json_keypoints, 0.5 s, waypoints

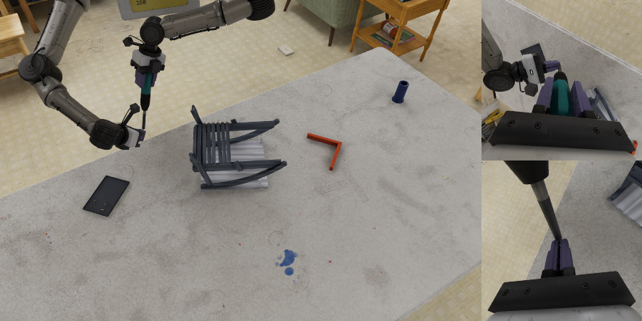R 490 -163 119, -52 51 -69, 70 71 0, 2. L 415 -104 283, 16 -37 -92, -42 81 -40, 30. Base. Camera 1458 -31 1064, -62 14 -77, 25 97 -2
{"right": {"points": [551.9, -223.9, 201.7, 482.2, -170.5, 119.1, 497.7, -154.9, 119.1]}, "left": {"points": [396.3, -60.2, 392.8, 404.9, -83.8, 272.9, 426.1, -124.4, 292.7]}, "base": [0.0, 0.0, 0.000]}

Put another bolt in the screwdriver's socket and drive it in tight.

{"right": {"points": [552.3, -224.0, 202.3, 481.7, -171.3, 119.9, 498.8, -154.0, 119.9]}, "left": {"points": [397.4, -60.6, 393.7, 412.4, -94.0, 278.9, 419.0, -111.5, 286.7]}}
